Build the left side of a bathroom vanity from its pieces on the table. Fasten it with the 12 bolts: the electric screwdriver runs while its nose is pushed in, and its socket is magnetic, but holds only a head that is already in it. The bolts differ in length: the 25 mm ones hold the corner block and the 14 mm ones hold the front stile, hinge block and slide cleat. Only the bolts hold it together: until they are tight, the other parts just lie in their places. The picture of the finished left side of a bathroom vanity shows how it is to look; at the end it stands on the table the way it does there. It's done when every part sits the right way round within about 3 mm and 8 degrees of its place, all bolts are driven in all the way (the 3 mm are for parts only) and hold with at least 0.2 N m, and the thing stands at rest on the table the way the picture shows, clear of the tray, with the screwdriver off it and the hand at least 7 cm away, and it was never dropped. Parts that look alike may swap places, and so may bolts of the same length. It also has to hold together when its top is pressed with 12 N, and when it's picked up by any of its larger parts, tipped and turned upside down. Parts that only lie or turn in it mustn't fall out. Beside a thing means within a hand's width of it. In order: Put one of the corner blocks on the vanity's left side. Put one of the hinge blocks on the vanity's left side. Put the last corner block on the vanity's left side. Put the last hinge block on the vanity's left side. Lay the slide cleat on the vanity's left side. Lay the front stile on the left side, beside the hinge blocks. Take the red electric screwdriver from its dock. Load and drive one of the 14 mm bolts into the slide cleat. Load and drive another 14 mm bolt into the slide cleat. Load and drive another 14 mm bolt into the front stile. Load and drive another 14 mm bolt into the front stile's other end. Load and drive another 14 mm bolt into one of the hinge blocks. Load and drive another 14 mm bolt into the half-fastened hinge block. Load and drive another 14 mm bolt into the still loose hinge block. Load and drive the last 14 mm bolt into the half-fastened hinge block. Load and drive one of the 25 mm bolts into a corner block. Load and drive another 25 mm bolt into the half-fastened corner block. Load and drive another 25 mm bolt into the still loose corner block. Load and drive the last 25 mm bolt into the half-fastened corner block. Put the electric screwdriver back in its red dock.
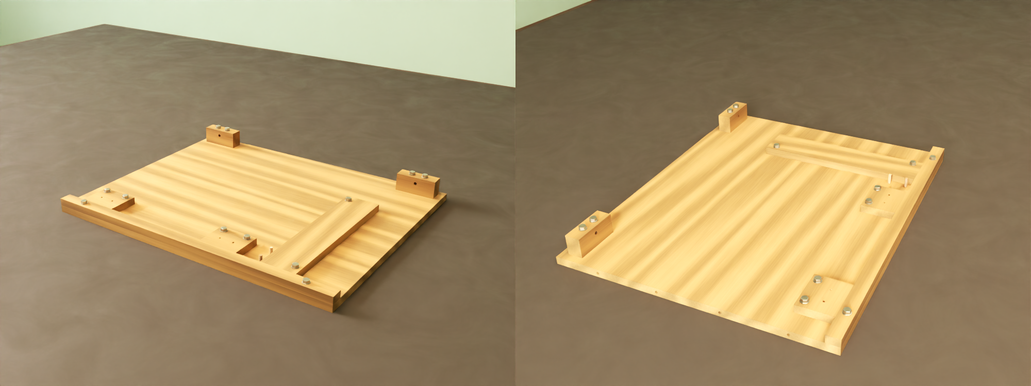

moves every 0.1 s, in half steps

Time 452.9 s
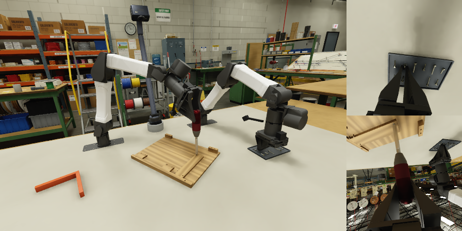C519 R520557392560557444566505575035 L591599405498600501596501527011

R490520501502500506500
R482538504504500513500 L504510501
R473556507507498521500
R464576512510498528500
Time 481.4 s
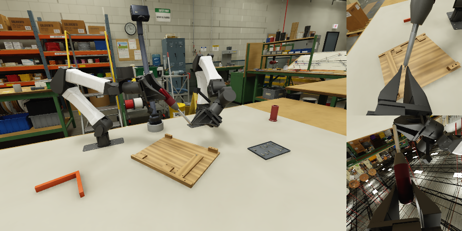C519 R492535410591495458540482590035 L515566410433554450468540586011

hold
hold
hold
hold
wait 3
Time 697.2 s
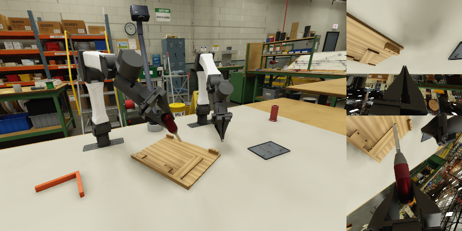C519 R498548368575564484561443555035 L545583400493575434598493482001

R628442518493496479500 L427484527463528497500
R622442525493496479500 L444488521472522499500
R606448526495496478500 L466490511483512499500
R587454526495496478500 L484492503
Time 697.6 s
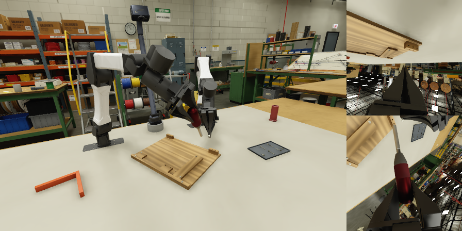C519 R518546372578561485558441556035 L534580404483560422595487470001

R559460520 L495494497
R537464511
R523460505
hold
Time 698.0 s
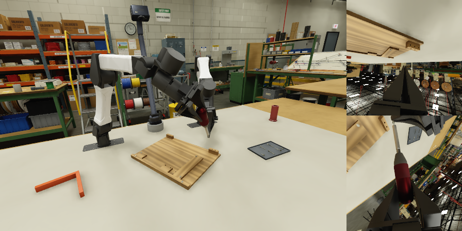C519 R524547376579560486556440557035 L533580404483560422594487470001

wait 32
L499496498
hold
L501494496
L504492494
L500492494
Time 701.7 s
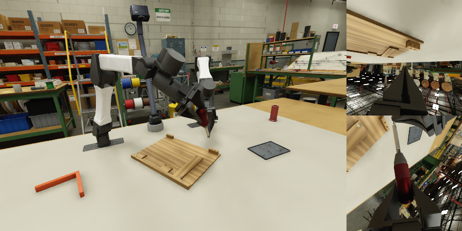C519 R524548376579560486556440557035 L533579404483560422594487470001

L496494495
L498494494
R516454499 L498494494
R514462504497498486500 L497486491496500499500
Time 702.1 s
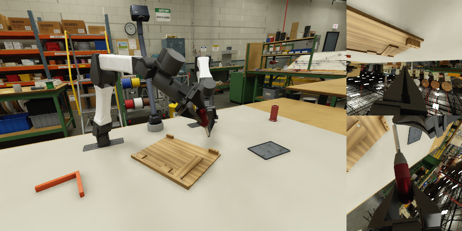C519 R524548376579560486556440557035 L533578403483560421594487470001

R513468508500496487500 L495478485492502501500
R513470515503496489500 L495472478488502502500
R513472521504494488500 L493468473486502503500
R513470525504492488500 L490468472490502501500
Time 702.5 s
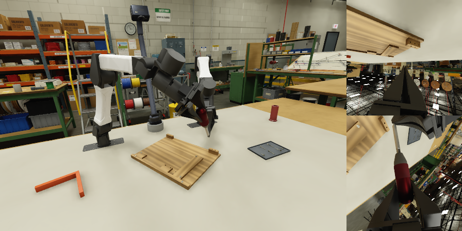C519 R524548376579560486556439556035 L533578403483560422594487469001

R513470527507490489500 L492466471494500500500
R513472532509490489500 L494460468495500497500
R513474538511488488500 L492456465493500498500
R512472542511486488500 L491452461490504501500
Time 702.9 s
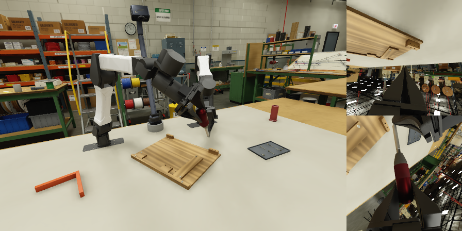C519 R524548376579560487556439556035 L533579403485566427594487469001

R508470544510482486500 L489448455487508504500
R508468544509478482500 L490446453484512508500
R511468545508474478500 L489450455482516510500
R514470548505470477500 L492452456481520513500
